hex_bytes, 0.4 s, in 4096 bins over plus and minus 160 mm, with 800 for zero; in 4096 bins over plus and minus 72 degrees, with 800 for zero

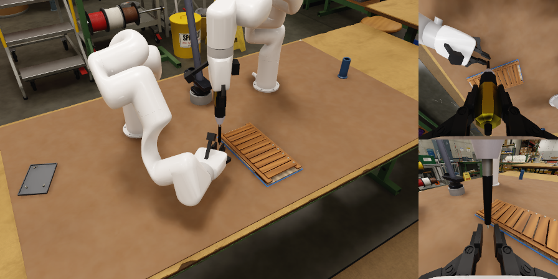R 23 803 922, 32 18 93, 94 0 -33, 19. L 29 604 943, 1 100 1, -16 -1 99, 33. Camera 900, 0 64 77, 100 1 0

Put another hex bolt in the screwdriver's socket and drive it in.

8007FC7F9800800800E3F80280180A800800800FFF
